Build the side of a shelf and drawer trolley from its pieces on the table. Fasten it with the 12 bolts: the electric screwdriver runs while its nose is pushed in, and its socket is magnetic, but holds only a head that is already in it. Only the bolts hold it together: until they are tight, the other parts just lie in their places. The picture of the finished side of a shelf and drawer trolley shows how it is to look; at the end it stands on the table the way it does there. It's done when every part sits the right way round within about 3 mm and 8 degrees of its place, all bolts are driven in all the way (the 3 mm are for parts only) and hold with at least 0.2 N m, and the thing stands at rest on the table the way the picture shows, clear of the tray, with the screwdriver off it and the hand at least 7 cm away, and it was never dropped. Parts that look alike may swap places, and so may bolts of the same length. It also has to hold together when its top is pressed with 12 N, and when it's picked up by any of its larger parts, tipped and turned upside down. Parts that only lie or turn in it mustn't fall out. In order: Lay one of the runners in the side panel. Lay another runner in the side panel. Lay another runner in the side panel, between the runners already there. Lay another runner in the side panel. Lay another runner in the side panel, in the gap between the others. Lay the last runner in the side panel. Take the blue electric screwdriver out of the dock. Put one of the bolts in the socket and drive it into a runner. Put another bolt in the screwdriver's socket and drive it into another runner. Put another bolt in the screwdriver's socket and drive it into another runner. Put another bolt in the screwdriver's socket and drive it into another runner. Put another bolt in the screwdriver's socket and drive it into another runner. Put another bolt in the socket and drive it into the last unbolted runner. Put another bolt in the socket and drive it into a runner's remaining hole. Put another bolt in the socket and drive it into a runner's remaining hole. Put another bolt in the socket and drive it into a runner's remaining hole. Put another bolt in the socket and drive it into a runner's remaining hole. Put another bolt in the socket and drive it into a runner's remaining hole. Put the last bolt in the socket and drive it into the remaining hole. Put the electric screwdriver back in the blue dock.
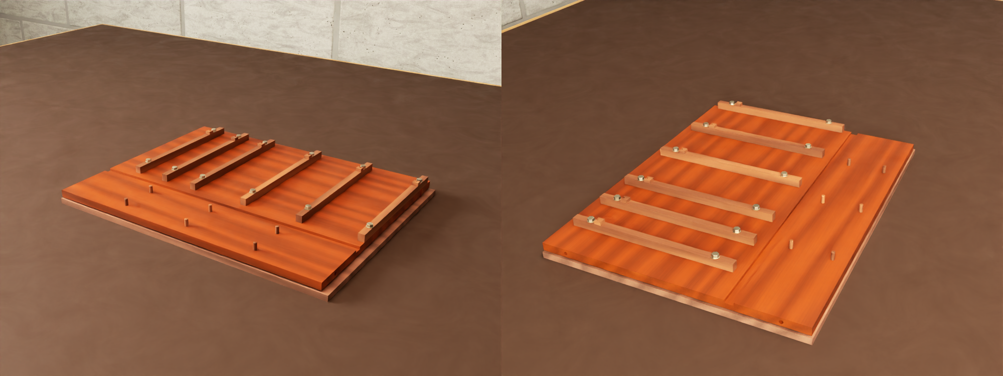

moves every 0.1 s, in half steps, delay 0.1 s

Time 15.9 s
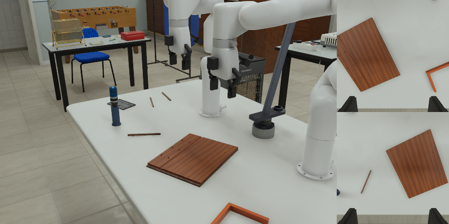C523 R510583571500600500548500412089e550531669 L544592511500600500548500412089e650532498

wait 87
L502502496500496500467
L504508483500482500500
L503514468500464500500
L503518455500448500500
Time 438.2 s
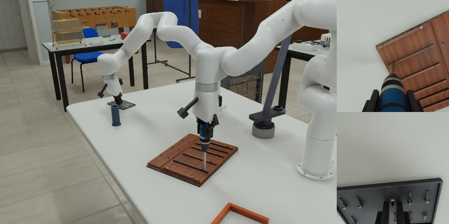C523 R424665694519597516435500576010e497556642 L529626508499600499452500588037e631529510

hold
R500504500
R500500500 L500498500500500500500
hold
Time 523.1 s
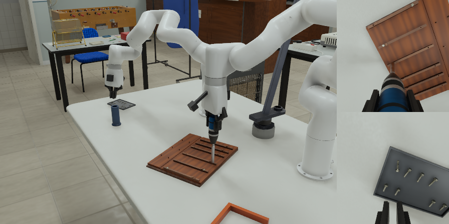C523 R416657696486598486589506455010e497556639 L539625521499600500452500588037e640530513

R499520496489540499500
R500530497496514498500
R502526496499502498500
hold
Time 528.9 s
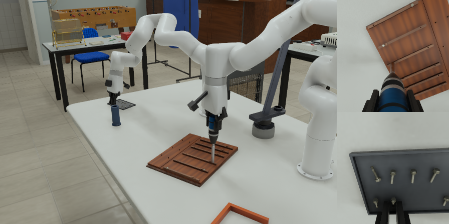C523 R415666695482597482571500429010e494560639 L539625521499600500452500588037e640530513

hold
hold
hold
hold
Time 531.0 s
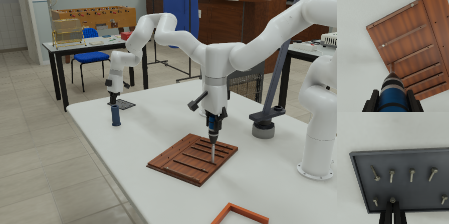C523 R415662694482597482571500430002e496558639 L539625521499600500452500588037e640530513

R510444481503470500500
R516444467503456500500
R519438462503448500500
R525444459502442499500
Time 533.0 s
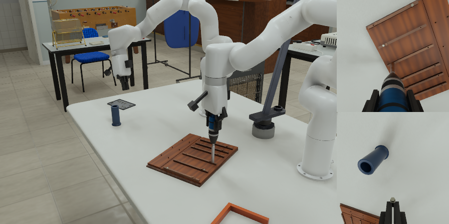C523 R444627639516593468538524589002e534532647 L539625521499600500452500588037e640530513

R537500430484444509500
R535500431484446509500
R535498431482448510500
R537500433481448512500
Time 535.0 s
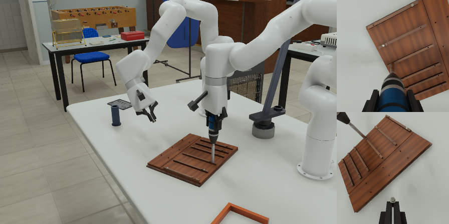C523 R481641569547576455412536468002e533534634 L539625521499600500452500588037e640530513

R534522436465458518500
R535522434465460518500
R540520430465460518500
R550522429472468514500
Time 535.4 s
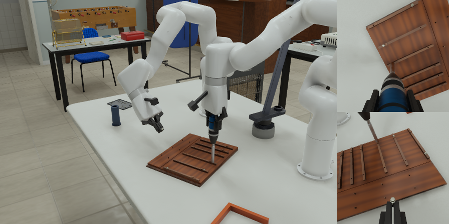C523 R489646554553570453424514436002e531538627 L539625521499600500452500588037e640530513

R561524427478478511500
R571522427487488506500
R568520429e520508472
R555526444
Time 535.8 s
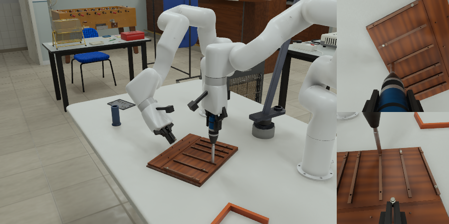C523 R502650539556567451435499424002e530540621 L539625521499600500452500588037e640530513

R539538463
R524544482
R517538485
R511526491
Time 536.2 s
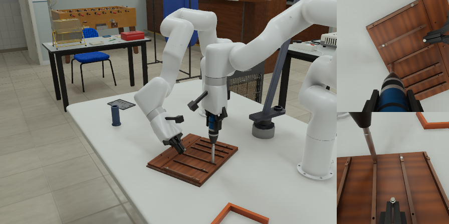C523 R510659531556567451434499425002e532544613 L539625521499600500452500588037e640530513

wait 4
R500500500
hold
R500504500
R500508500
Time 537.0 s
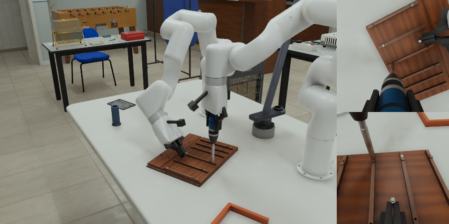C523 R510660531555567451434499425002e531545612 L539625521499600500452500588037e640530513

R500508500
R500508500
R500508500
R500510500
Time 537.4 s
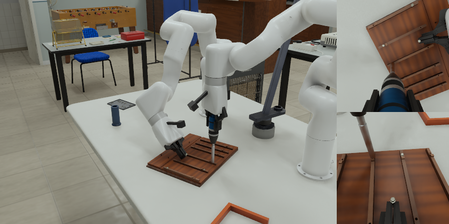C523 R510662531555567451434499425002e531546612 L539625521499600500452500588037e640530513

R500512500
hold
hold
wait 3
Re481502509
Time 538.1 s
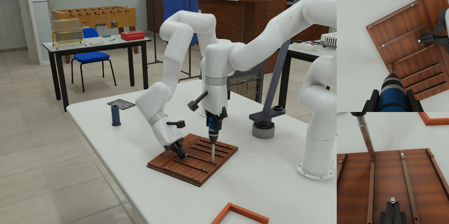C523 R510662531556567451434499425002e531546612 L539625521499600500452500588037e640530513

R500510500
hold
R501508502 L500498500
L497496500
L497486500
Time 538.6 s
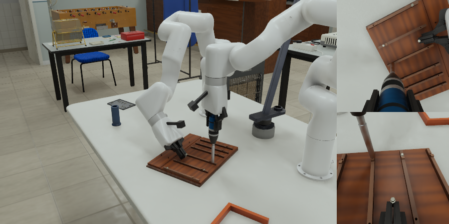C523 R510662531555567451434499425002e529545613 L539625521499600500452500588037e640530513

L497474500
L500456500
L500452500
L498464501
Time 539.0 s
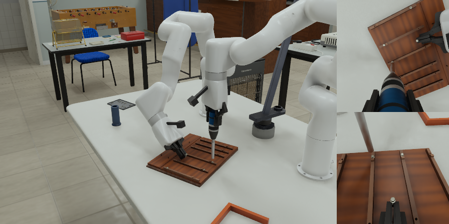C523 R510662531555567451434499425002e529545613 L539619521499600500452500588037e642530513

L500486500
hold
hold
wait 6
R500494500 L494484502
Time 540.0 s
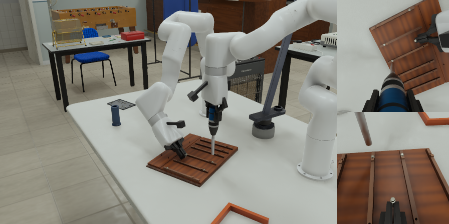C523 R510662531555567451434499425002e529545613 L539616521499600500452500588037e643530513

R498470501 L485464508
R488442508499500498500 L472440517
R472426519495500494500 L465426523
R454436538491500487500 L459418526
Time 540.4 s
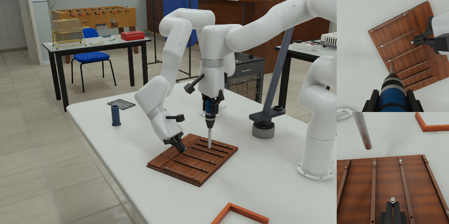C523 R508652532556566450434499425002e530541619 L534606524499600500452500588037e640530513

R440452550487498482500 L457418524502500499500
R431466558484498479500 L451428532
R425470560483500480500 L439436543
R425470560483500480500 L432454552
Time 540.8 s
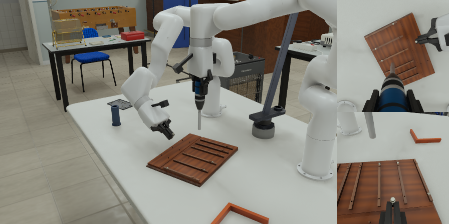C523 R496644542562555444434499425002e526541623 L525592529500600500452499588037e633529512

R431472555483498480500 L423470552
R447478546487498482500 L420484554
R462484536491500487500 L417490557
R479490521 L416494556
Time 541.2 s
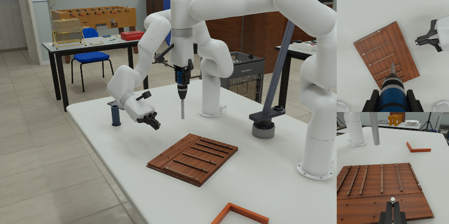C523 R484638553568541439434499425002e516545625 L509587541500600500452500588037e614531511

R492496509497498497500 L416496553502500499500
L425504548
L438518536
L454522527
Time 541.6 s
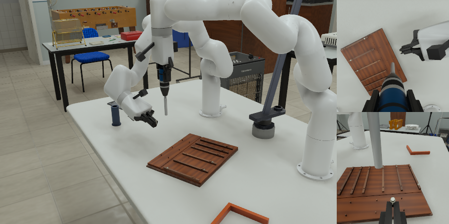C523 R482637555569538439434499425002e514546626 L493588551502600500452500588037e592541513

L468522518
L482512510
hold
hold
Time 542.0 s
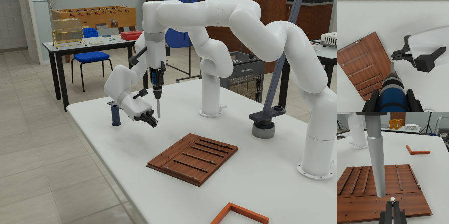C523 R482637555569538439434499425002e514546626 L487592555501600501452500588037e584547516

hold
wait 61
L497498497
L492500491500500503500
L488504486
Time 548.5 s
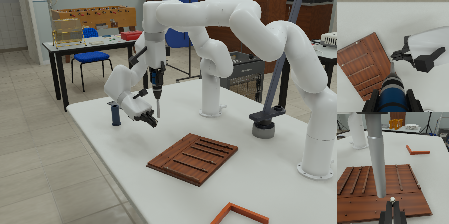C523 R482637555569538439434499425002e514546626 L487592554501600501452500588037e584547516

L491502489
L496500495
hold
L500500500
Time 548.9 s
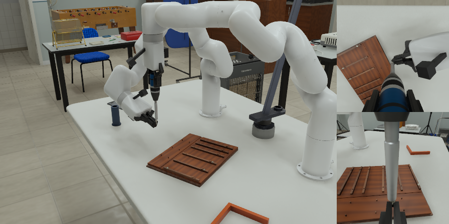C523 R482637555569538439434499425002e514546626 L485593552500600501452499588037e584547516

hold
hold
hold
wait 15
L497498500
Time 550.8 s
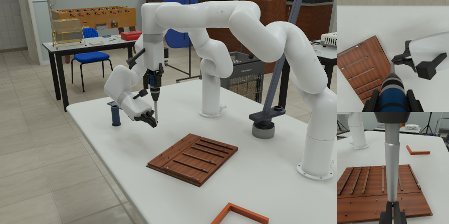C523 R482637555569538439434499425002e514546626 L485593552500600501452499588037e584548516

hold
hold
hold
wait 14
L500498500499500498500
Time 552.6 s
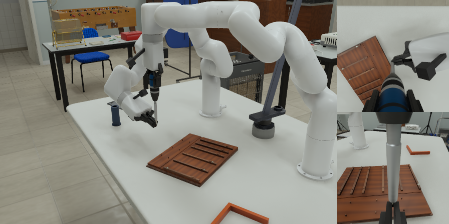C523 R482637555569538439434499425002e514546626 L484593552500600501452499588037e583548516

hold
hold
hold
hold
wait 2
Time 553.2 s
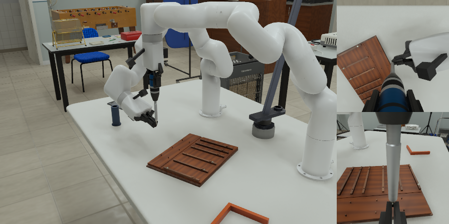C523 R482637555569538439434499425002e514546626 L484593552500600500452500588037e583549516

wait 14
L500500500
L500502500
L502502499
L502500499500504500500
L500498500499518498500
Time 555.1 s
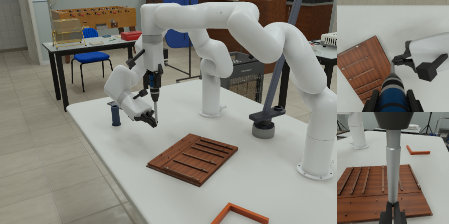C523 R482637555569538439434499425002e514546626 L485594552500600500453500588037e583548516

L501500502499532498500
L501500502500538500500
R500498500 L500498500500538500500
L500498500500538500500
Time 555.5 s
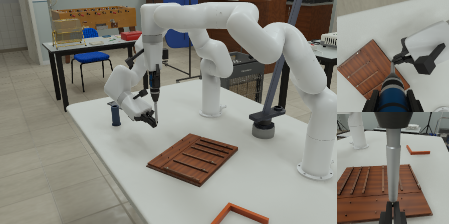C523 R482637555569538439434499425002e514546626 L485594552500600500474501597037e583549516

L500498500500540500500
L500500500500540500500
L500500500500538500500
L500500500500538500500
